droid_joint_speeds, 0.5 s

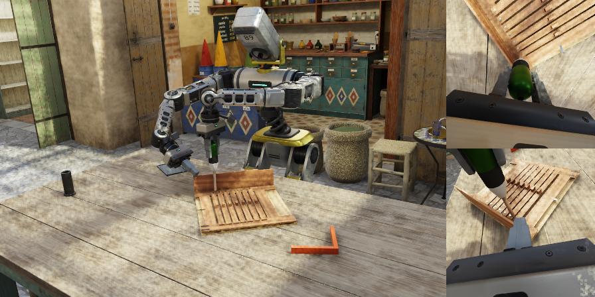R joints 80 23 -102 56 -24 52 -90, 566 -12 101, 1 85 -52, 100 -1 0, 0. L joints 92 13 -87 65 90 -94 -38, 539 58 180, 1 0 -100, 100 0 1, 35. Torso joints 364. Base. Camera 1705 1019 677, -75 -59 -30, -60 80 -6

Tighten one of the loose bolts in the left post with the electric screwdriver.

[0.00, 0.00, 0.00, 0.00, 0.00, 0.00, 0.00, 1.00, -0.02, 0.11, 0.00, 0.17, -0.01, 0.01, 0.06, 0.77, 0.000, 0.000, 0.000, 0.000]
